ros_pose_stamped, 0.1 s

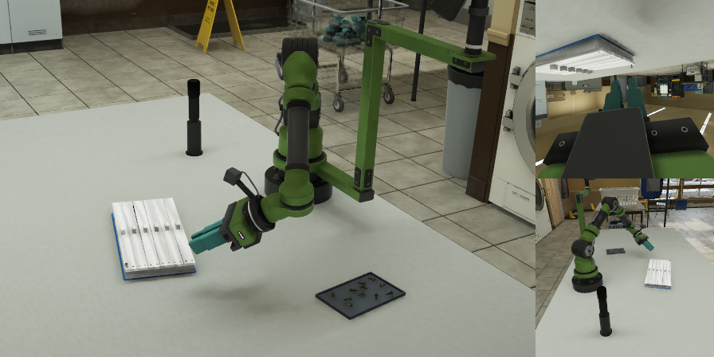R 406 284 851, 62 -57 -54, 61 78 -12, 12. Camera 950 1445 1538, -47 -79 -40, -87 50 3
pose: {position: {x: 0.4063, y: 0.2841, z: 0.8510}, orientation: {x: 0.260, y: 0.838, z: -0.204, w: 0.434}}
gripper: {position: 0.0122}

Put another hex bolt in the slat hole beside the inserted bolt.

pose: {position: {x: 0.3596, y: 0.3150, z: 0.8536}, orientation: {x: 0.240, y: 0.885, z: -0.183, w: 0.355}}
